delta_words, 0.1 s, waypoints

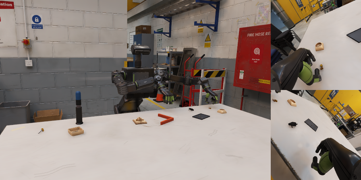R 266 413 1524, 1 100 -8, 65 -7 -75, 5, tips 18 32 107, 18 62 108, 6 43 74, -10 40 66, -22 39 60. L 642 432 1621, -12 97 -19, -70 5 71, 15, tips 17 -26 107, 17 -68 108, 6 -44 74, -10 -40 66, -21 -39 60. Base. Camera 468, 0 19 98, 100 -1 0

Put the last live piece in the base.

R right 1 up 1 near 1 tipaway 0t500501500i500499500m500500500r500500499l500501499 L down 2 cw 1 close 1t500500500i499500500m500500500r500500499l500500500 B500500500
